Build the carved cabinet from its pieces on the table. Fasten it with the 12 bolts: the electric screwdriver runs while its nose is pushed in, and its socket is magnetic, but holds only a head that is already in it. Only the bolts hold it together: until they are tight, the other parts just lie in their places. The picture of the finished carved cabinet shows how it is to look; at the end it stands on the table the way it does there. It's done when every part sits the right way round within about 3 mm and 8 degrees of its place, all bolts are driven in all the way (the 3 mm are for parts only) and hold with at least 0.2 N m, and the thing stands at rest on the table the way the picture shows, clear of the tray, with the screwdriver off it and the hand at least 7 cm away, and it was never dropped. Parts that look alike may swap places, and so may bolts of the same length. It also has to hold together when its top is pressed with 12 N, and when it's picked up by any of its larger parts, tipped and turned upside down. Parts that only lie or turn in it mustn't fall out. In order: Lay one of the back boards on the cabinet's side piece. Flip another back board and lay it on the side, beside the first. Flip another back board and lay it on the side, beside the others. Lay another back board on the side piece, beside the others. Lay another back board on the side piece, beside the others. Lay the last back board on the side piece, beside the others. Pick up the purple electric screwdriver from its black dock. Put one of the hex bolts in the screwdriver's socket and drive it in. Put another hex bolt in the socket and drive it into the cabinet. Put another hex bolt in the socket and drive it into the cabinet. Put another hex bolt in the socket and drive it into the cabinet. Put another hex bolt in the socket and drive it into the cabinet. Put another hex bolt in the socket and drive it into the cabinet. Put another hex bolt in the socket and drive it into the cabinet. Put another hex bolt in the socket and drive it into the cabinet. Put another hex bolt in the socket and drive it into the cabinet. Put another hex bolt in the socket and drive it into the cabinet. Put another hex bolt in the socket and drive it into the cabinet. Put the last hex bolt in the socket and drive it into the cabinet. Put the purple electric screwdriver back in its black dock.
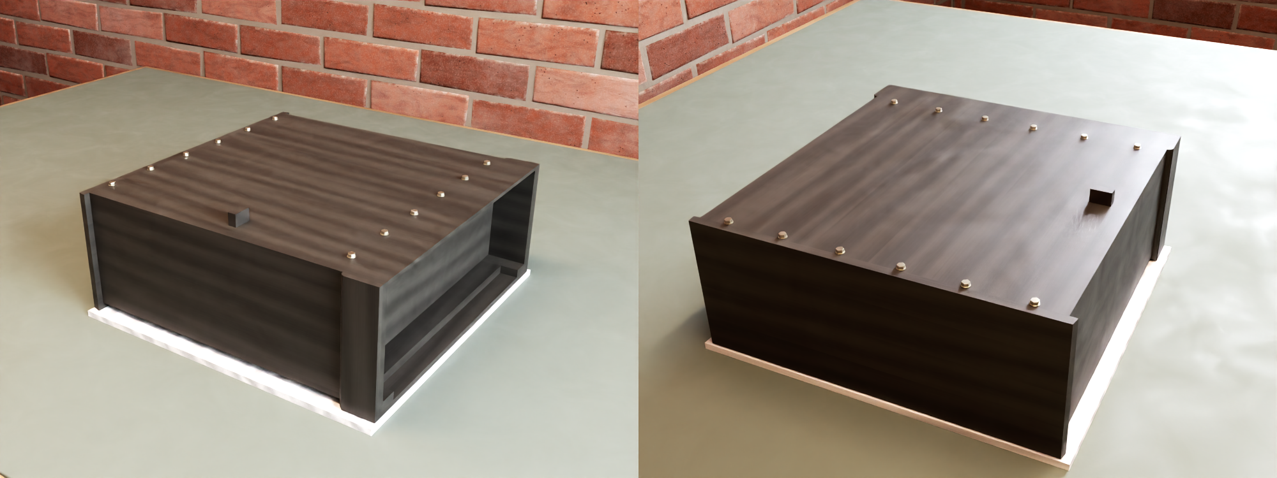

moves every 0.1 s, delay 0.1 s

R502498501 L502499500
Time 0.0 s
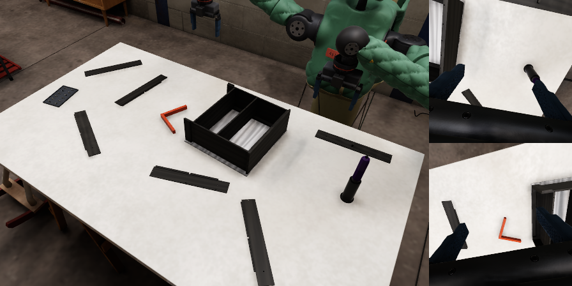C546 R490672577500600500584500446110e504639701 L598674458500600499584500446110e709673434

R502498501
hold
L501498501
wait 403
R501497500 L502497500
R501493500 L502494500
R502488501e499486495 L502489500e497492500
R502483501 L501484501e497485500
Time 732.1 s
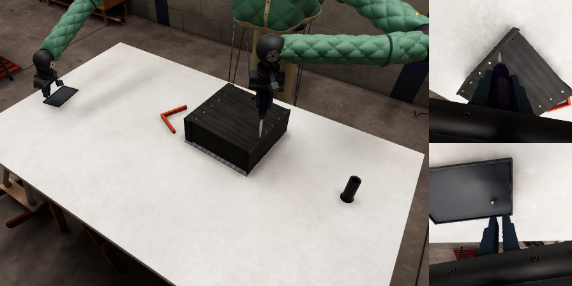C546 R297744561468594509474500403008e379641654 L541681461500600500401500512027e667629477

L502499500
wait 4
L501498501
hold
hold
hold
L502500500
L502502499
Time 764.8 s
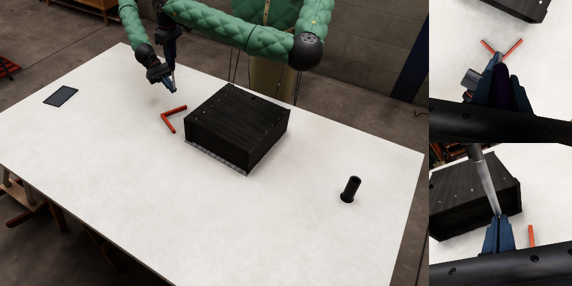C546 R457712526561541432426500433001e389670683 L457673526499600500452500412027e571634474

hold
hold
hold
hold
hold
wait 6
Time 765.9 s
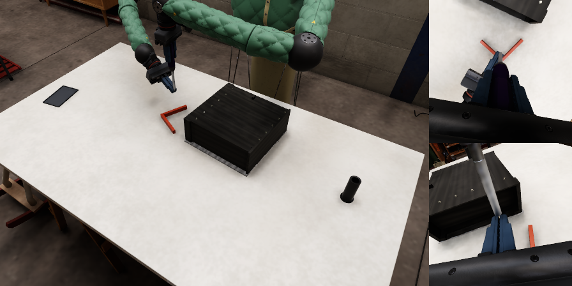C546 R457712526561541432426500433001e389670683 L457673526499600500451500413027e571634474

hold
hold
hold
hold
hold
hold
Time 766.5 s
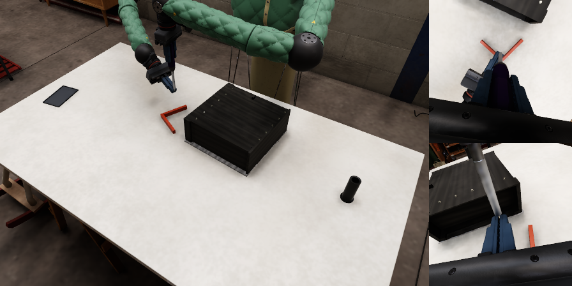C546 R457712526561541432426500433001e389670683 L457673526499600500451500413027e571634474

hold
hold
hold
hold
hold
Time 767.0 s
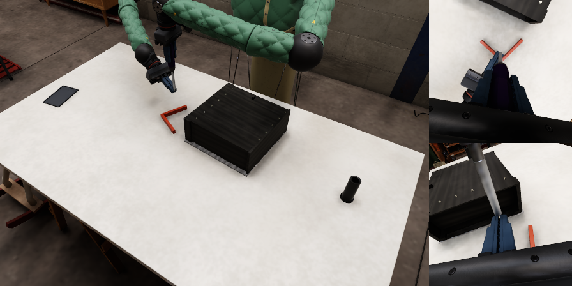C546 R457712526561541432426500433001e389670683 L457673526499600500451500413027e571634474

hold
hold
hold
hold
hold
hold
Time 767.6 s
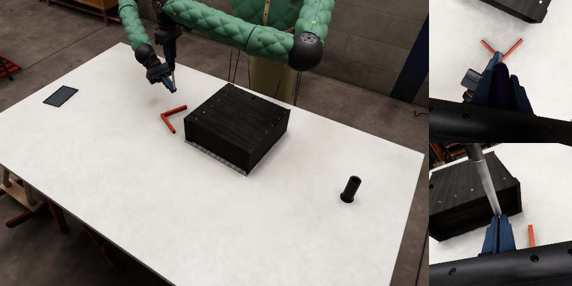C546 R457712526561541432426500433001e389670683 L457673526499600500451500413027e571634474

hold
hold
hold
hold
hold
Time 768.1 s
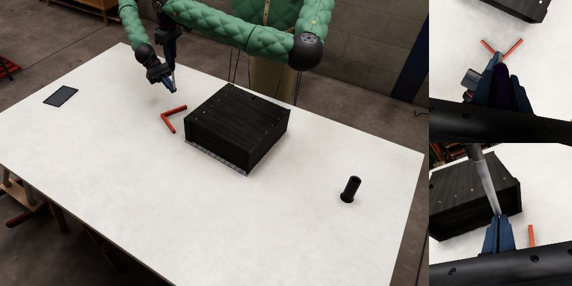C546 R457712526561541432426500433001e389670683 L457673526499600500452500413027e571634474

hold
hold
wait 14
R501499500500500500515
R501499500500500500508
hold
